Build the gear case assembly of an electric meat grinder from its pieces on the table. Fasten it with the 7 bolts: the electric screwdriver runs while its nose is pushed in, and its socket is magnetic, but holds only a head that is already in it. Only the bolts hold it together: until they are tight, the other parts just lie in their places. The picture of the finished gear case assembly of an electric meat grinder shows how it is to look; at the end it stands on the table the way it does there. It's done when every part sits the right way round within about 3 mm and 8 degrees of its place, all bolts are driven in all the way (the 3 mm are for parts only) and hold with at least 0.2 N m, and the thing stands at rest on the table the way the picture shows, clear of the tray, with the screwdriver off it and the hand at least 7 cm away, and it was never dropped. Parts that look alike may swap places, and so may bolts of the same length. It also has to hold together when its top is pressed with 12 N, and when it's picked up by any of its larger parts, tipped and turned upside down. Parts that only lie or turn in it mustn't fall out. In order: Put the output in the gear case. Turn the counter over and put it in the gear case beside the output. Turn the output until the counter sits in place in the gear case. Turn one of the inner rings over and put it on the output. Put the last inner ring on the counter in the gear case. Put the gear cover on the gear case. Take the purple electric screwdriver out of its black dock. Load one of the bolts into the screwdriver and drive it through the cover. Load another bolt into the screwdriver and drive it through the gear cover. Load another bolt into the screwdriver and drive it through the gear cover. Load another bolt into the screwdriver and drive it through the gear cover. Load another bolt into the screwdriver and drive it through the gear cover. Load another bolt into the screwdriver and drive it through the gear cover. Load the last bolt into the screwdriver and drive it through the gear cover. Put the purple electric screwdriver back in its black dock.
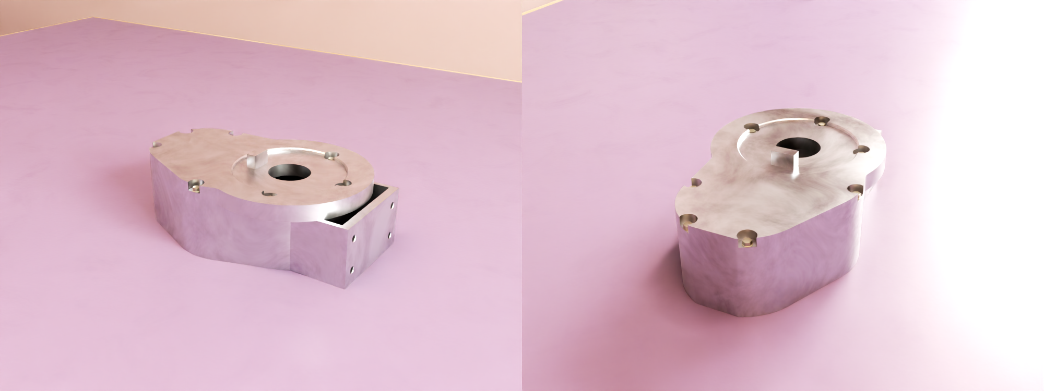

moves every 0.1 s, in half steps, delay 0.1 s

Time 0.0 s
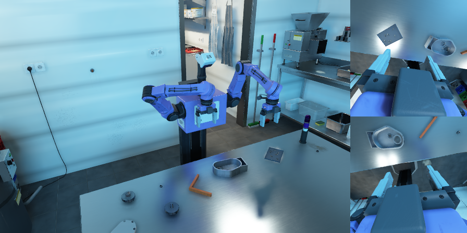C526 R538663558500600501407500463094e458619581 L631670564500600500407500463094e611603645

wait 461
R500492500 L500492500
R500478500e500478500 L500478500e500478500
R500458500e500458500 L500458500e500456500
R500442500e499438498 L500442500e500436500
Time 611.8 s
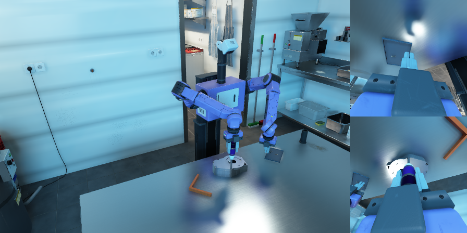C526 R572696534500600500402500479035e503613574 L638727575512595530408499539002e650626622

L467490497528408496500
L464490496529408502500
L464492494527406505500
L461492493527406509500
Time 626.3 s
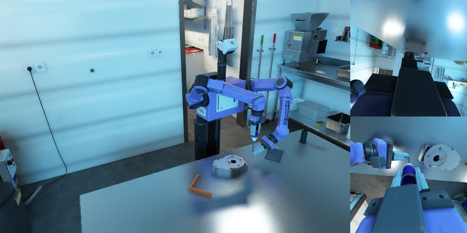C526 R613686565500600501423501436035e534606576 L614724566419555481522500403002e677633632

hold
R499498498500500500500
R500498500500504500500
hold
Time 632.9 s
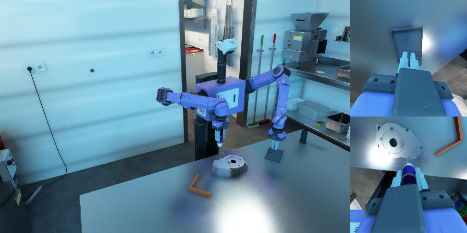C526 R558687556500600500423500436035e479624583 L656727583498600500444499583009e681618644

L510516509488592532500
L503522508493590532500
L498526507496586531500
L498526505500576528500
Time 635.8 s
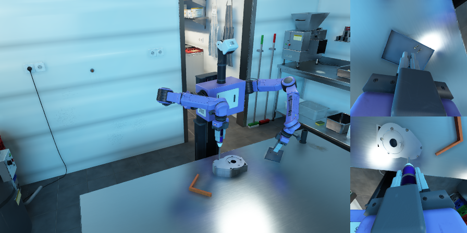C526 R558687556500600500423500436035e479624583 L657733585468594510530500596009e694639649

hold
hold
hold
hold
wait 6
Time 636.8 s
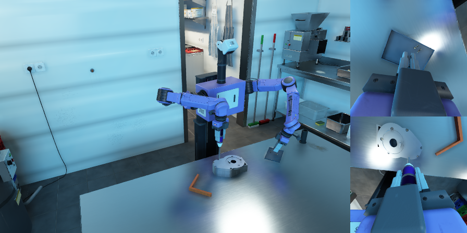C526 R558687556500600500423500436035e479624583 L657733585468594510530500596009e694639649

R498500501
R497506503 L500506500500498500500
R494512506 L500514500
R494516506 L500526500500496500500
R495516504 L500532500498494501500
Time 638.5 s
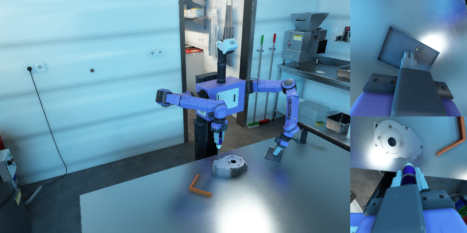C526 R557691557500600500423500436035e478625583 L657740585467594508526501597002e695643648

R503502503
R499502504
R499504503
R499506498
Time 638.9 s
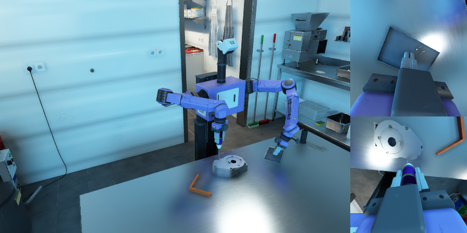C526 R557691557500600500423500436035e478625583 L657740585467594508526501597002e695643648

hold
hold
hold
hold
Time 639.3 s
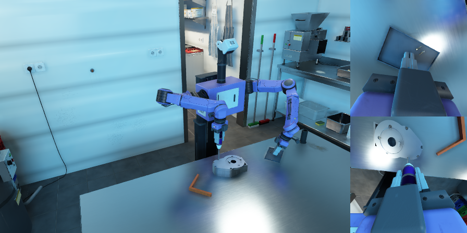C526 R557692557500600500423500436035e478625583 L657740585467594508526501597002e695643648

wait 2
R500502500
R500496500
R500494500
hold
R500496500
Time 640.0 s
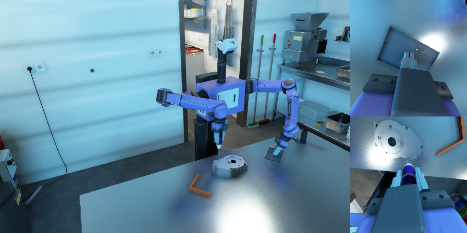C526 R557691557500600500423500436035e478625583 L657740585467594508526501597002e695643648

hold
R500496500
hold
hold
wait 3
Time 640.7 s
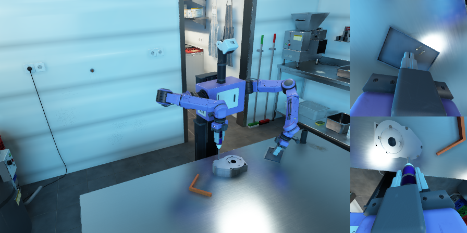C526 R557691557500600500423500436035e478625583 L657740585467594508526501597002e695643648

hold
R503500501
hold
R501500502
hold
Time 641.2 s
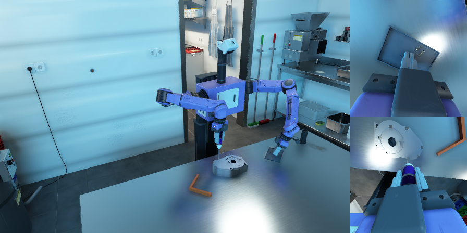C526 R557691557500600500423500436035e478625583 L657740585467594508526501597002e695643648

R498500501
R497500499
R499500498
R501500497
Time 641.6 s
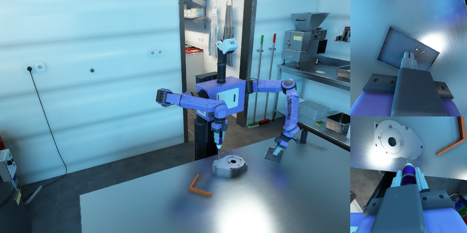C526 R557691557501600500423501436035e478625583 L657740585467594508526501597002e695643648

R504500499
R503500503
R501502504
R497502503
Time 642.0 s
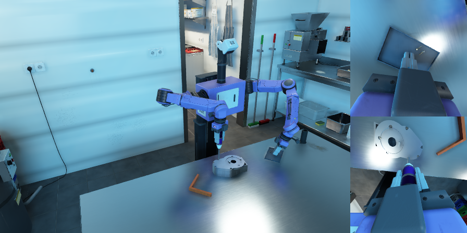C526 R558691557500600500423500436035e479624583 L657740585467594508526501597002e695643648

R496502499
R497502497
R499504496
hold
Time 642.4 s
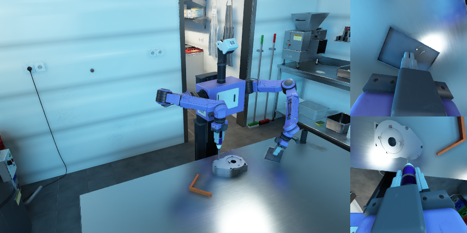C526 R557691557501600500423501436035e478625583 L657740585467594508526501597002e695643648

R502506499
hold
R500504500
hold
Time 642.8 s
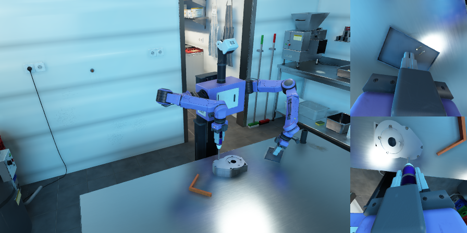C526 R557692557500600500423500436035e478625583 L657740585467594508526501597002e695643648

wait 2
R500502500
R500498500
R500496500
R500494500
hold
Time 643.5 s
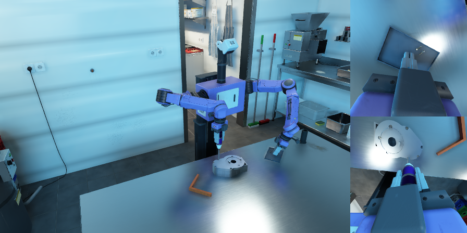C526 R557691557500600500423500436035e478625583 L657740585467594508526501597002e695643648

hold
hold
hold
hold
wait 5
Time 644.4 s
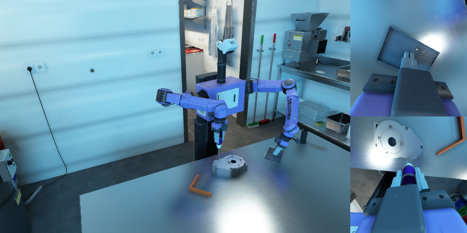C526 R557691557500600500423500436035e478625583 L657740585467594508526501597002e695643648

R499500503
R498500501
R499500498
R503498497
R504500499
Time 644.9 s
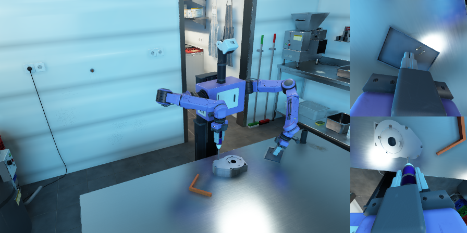C526 R557691557500600500423500436035e478625583 L657740585467594508526501597002e695643648

R505500502
R502500506
R499500504
R496500501
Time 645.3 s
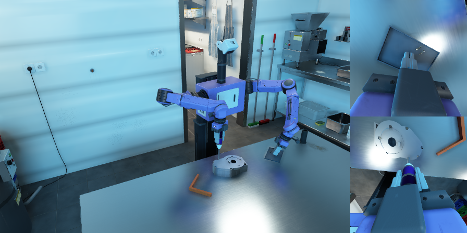C526 R558691557500600500423500436035e478624583 L657740585467594508526501597002e695643648

hold
R497500497
R501500496
R503500497
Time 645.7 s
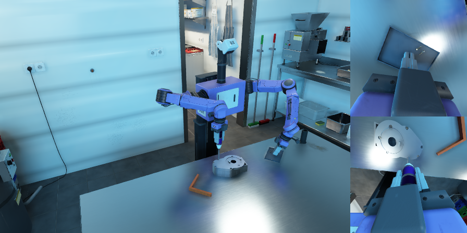C526 R557691557501600500423501436035e478625583 L657740585467594508526501597002e695643648

R504502499e504502494
R503504501
R501504502
hold
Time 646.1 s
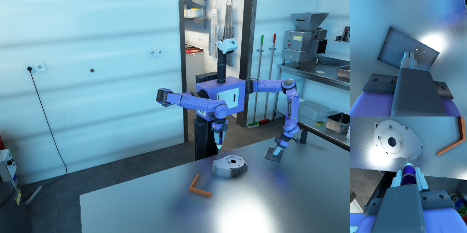C526 R558691557500600500423500436035e479625583 L657740585467594508526501597002e695643648

R498504501
hold
hold
hold
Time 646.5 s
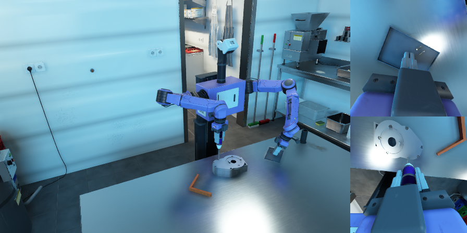C526 R557691557500600500423500436035e478625583 L657740585467594508526501597002e695643648

R500502500
R500496500
R502490499
R504482499
R506474494
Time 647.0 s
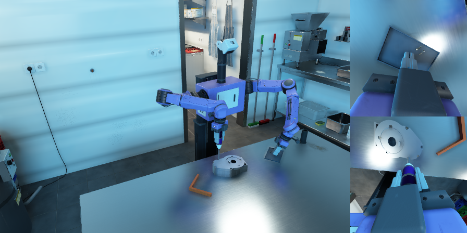C526 R557691557500600500423500436035e478625583 L657740585467594508526501597002e695643648

R507474491
R509480490
R507488491
R505494496
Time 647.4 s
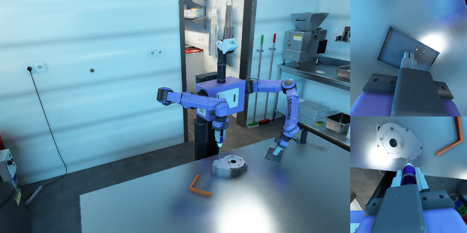C526 R559687555500600500423500436035e480622583 L657740585467594508526501597002e695643648

hold
hold
hold
hold
hold
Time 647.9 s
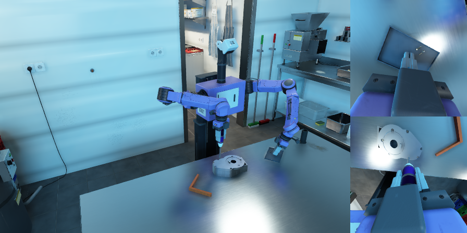C526 R559687555500600500423500436035e480622583 L657740585467594508526501597002e695643648

hold
hold
hold
hold
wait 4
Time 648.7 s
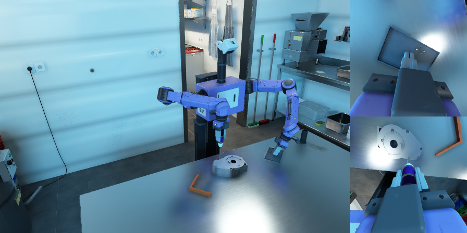C526 R559687555500600500423500436035e480622583 L657740585467594508526501597002e695643648

hold
hold
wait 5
R498502505
R493506509
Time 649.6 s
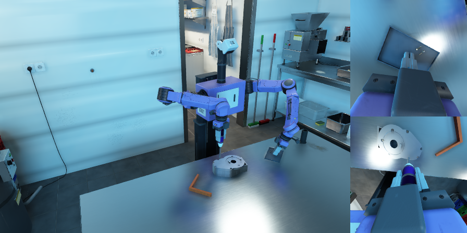C526 R559687555500600500423500436035e480622583 L657740585467594508526501597002e695643648

R491512512
R491516512
R494516506
R497512503
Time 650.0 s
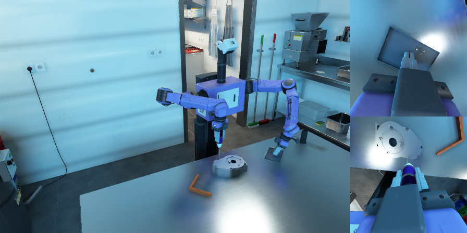C526 R557690557500600500423500436035e478624583 L657740585467594508526501597002e695643648

R500506500
R502504499
hold
R501500502
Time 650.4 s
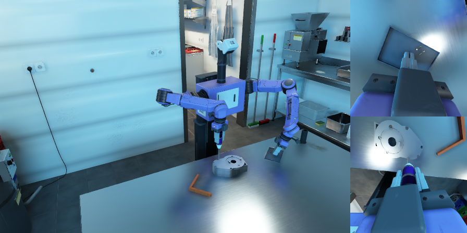C526 R557691557500600500423500436035e478625583 L657740585467594508526501597002e695643648

R499498504
R497498503
R496500501
R497500497
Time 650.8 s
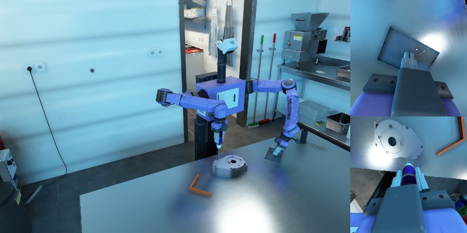C526 R557691557500600500423500436035e478625583 L657740585467594508526501597002e695643648

R501500496
R503500497
R506500498
R505500502
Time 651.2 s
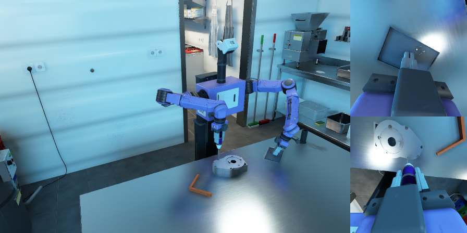C526 R557691557500600500423500436035e479624583 L657740585467594508526501597002e695643648

R501502504
R499502504
R498504501
R499504498
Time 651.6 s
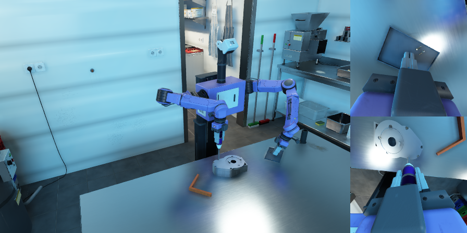C526 R557691557500600499423500436035e478625583 L657740585467594508526501596002e695643648

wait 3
R500504500
hold
hold
R500502500
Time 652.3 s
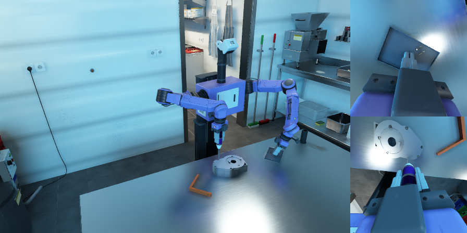C526 R557691557500600500423500436035e478625583 L657740585467594508526501597002e695643648

R500496500
R500494500
hold
R502494499
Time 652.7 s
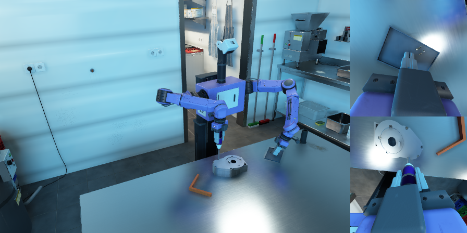C526 R557691557500600500423500436035e478625583 L657740585467594508526501597002e695643648

hold
hold
hold
hold
hold
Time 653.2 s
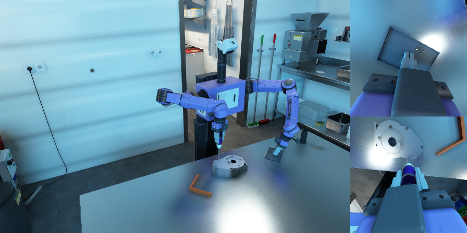C526 R557691557500600500423500436035e478624583 L657740585467594508526501597002e695643648

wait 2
R501500502
hold
R501500504
R499500503
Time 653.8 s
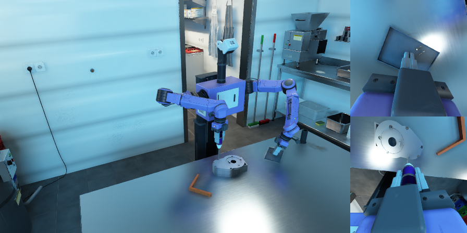C526 R557691557500600500423500436035e478624583 L657740585467594508526501597002e695643648

Re496510499
R497500499
R499498496
hold
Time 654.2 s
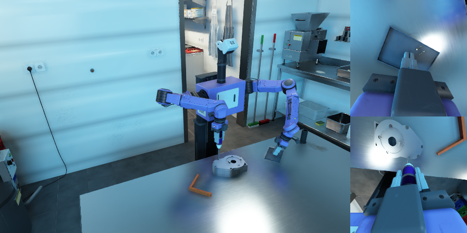C526 R557691557500600500423500436035e478626583 L657740585467594508526501596002e695643648

R504500499
hold
R503500503
R499500504
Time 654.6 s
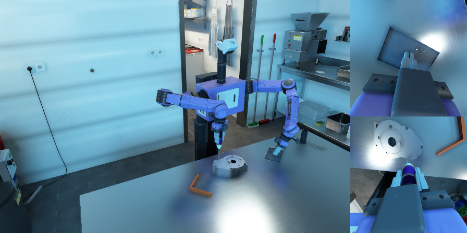C526 R558691557500600500423500436035e479625583 L657740585467594508526501596002e695643648

R498500505
R496502501
R497502497
hold
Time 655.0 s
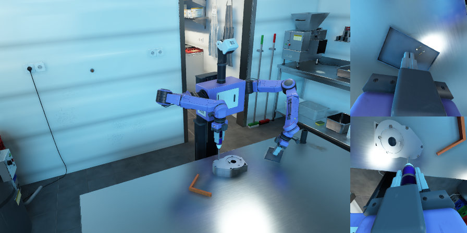C526 R557691557501600500423500436035e478626583 L657740585467594508526501597002e695643648

R501504497
R502504499
hold
hold
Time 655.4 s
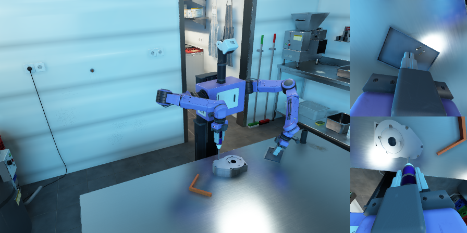C526 R557691557500600500423500436035e478625583 L657740585467594508526501597002e695643648

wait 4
R500498500
R500494500
hold
R502494499
hold
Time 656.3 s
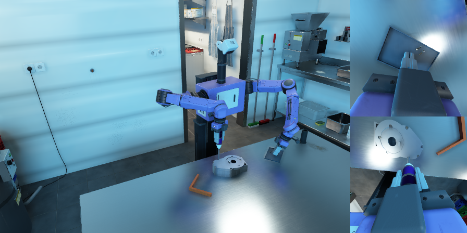C526 R557691557500600500423500436035e478625583 L657740585467594508526501597002e695643648

hold
hold
hold
hold
hold
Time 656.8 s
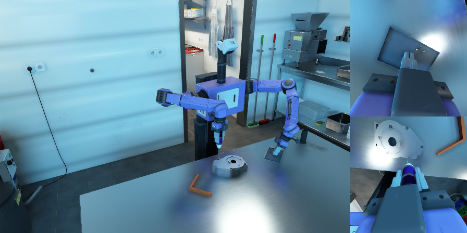C526 R557691557500600500423500436035e478625583 L657740585467594508526501597002e695643648

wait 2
R498500501
R498502501
hold
R499500498
hold
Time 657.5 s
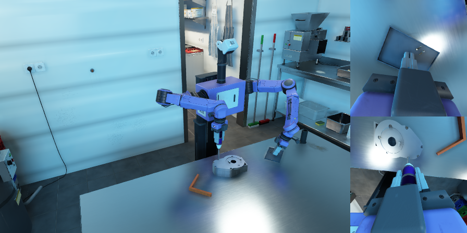C526 R557691557500600500423500436035e478625583 L657740585467594508526501597002e695643648

R502498499
R504498501
R503500503
R501500504
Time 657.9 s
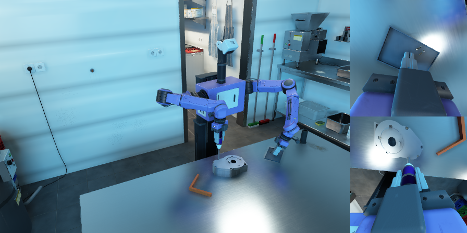C526 R557691557500600500423500436035e478625583 L657740585467594508526501597002e695643648

R497500503
R496500499
R497500497
R498500494
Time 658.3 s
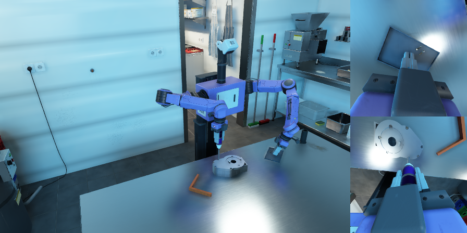C526 R557691557501600500423501436035e478626583 L657740585467594508526501597002e695643648

R502500495
R506502498
R503502501
R501504502
